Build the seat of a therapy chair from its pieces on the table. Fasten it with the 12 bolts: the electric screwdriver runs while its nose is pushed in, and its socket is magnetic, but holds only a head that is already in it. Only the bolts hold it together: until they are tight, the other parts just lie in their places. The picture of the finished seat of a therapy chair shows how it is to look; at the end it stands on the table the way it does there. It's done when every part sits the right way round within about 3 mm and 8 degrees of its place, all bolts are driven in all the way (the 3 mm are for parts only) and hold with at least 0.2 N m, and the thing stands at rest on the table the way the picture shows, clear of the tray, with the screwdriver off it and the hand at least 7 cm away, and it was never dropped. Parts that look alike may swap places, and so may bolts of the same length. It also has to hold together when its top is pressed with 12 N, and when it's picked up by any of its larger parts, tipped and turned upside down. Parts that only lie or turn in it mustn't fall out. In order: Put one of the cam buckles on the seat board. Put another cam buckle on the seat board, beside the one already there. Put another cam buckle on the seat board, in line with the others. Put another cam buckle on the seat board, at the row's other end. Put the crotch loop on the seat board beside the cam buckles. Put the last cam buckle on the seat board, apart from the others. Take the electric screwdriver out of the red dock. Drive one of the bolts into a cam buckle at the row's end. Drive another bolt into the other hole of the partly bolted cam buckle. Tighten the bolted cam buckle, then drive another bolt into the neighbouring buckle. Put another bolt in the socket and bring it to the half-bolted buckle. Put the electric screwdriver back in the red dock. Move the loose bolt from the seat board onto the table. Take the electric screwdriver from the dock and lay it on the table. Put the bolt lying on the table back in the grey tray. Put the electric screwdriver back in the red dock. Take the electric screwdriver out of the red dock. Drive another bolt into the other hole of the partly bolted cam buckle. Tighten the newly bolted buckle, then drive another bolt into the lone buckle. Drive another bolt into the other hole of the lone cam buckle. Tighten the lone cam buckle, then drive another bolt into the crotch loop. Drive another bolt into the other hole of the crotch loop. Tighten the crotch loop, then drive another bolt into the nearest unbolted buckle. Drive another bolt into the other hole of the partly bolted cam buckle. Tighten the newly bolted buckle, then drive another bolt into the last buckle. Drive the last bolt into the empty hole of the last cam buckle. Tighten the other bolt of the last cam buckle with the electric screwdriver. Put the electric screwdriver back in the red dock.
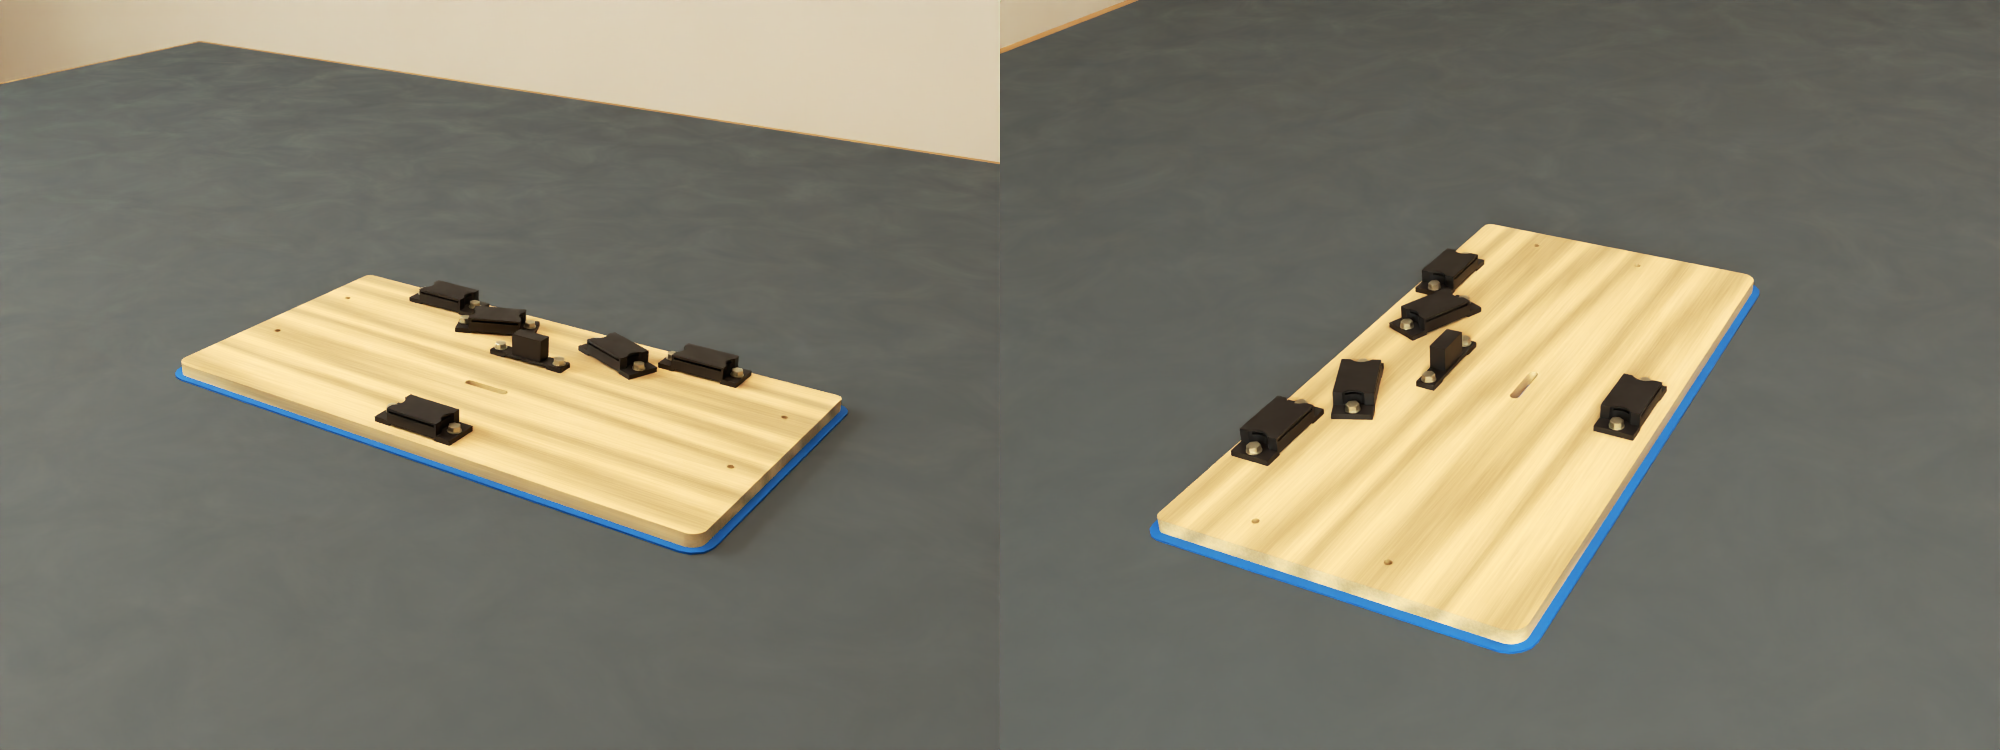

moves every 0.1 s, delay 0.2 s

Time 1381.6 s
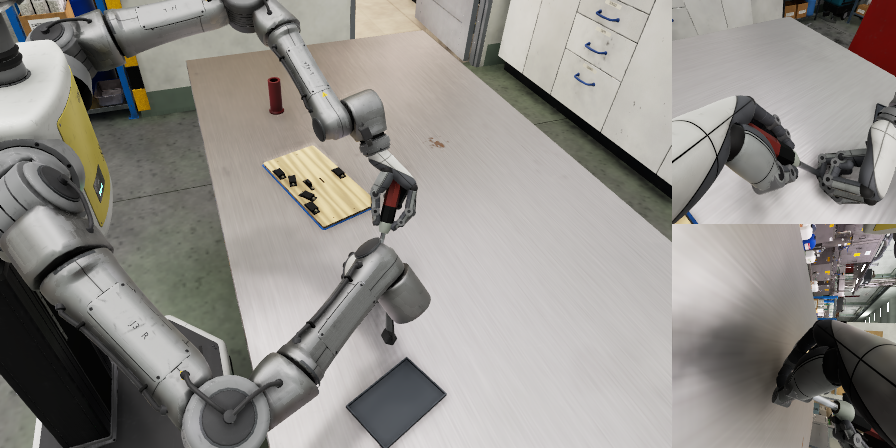C542 R521696424535567565412499547000t519546622i520556623m507548569r489546562e465650322 L527673441474580446404473506019t515470634i526435634m508434635r489453560e452587521

L500493504t491469488m499512495
L501490507t491469488
L502484511t491469488
R499500501 L503479514t491469488
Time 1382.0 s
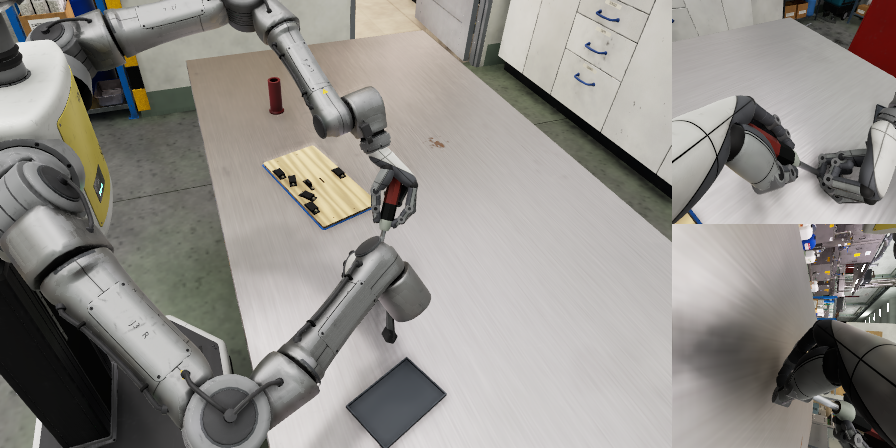C542 R521696425535567566412500547000t519546622i520556623m507548569r489546562e465650323 L527671443474580446404473506020t515470634i526435634m507434635r489453560e452587523

L505475517t491469488e496497508
L505474517t491469488
L504477514t491469488
L502484510t491469488
